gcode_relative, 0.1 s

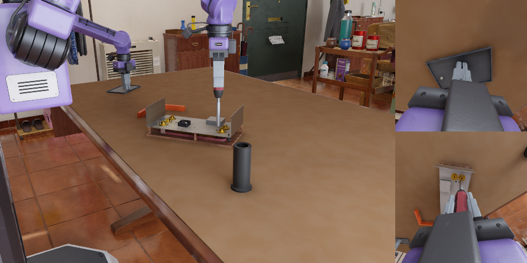R 511 -244 939, 0 0 -100, -54 -84 0, 28. L 481 522 776, 0 -4 -100, -97 -26 1, 2. Base. Camera -7 -1072 1155, 45 82 -35, 88 -48 -2

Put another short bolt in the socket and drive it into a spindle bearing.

T1 G91 G1 X1.1 Y12.0 Z4.7 A0.0 B0.0 C1.6 S0.0
T2 G91 G1 X0.2 Y0.0 Z3.7 A0.0 B0.0 C0.0 S0.0
